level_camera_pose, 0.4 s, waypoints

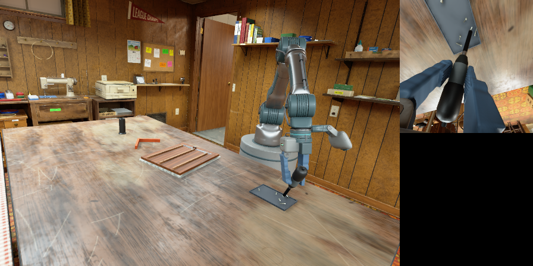R 355 342 676, 9 98 -17, 99 -9 5, 30. Base. Camera 1213, 2 28 96, 100 -7 0
R589585419509598483599491505030 B500500500

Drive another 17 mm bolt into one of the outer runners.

R589586420509598483599491505021
